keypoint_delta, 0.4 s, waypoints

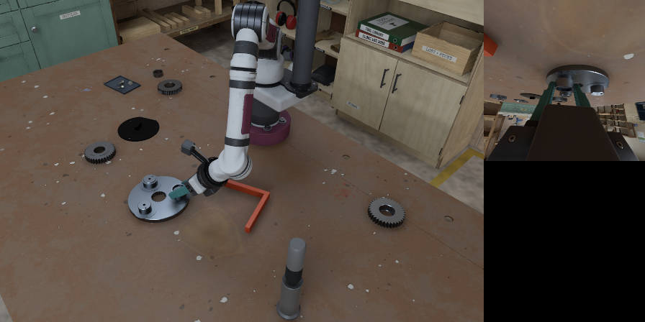R -155 719 736, -59 70 40, -56 1 -83, 37. Camera 758, 0 65 76, 100 0 0

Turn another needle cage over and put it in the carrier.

R500510501495500490506500506
